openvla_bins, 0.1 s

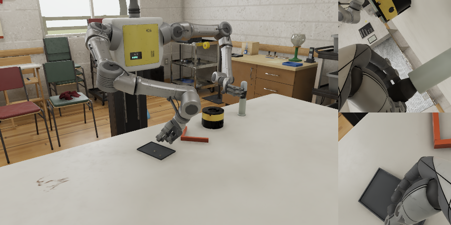R -47 123 1195, -74 67 1, 27 28 92, 0, tips 18 40 122, 19 62 124, 7 47 80, -11 43 71. L 422 -116 1579, 82 27 -50, 57 -31 76, 27, tips 15 -28 134, 26 -71 135, 6 -71 135, -11 -70 131. Base. Camera 583, -2 -94 -35

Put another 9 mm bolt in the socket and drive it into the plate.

128 130 129 146 117 115 0 128 128 128 128 128 128 128 128 128 128 128 128 128 128 128 128 128 128 30 128 128 128 128 128 128 128 128 128 128 128 128 128 128 128
